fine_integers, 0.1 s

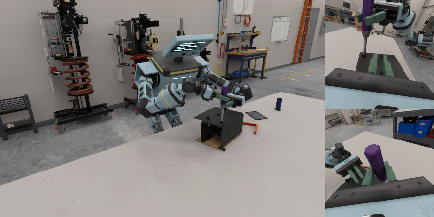R 679 -108 296, 54 76 -38, 82 -58 0, 27. L 612 -32 222, 3 -99 -14, -100 -3 0, 14. Base. Camera 1352 -924 624, -79 50 -35, 54 84 -4
67911,-10770,29573,-19984,-10373,-13501,2732,61228,-3171,22152,13393,-12933,11598,1384,0,0,0

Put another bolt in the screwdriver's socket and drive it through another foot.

67916,-10722,30023,-19995,-10339,-13465,0,61224,-3155,22165,13378,-12923,11613,1384,-4,13,0
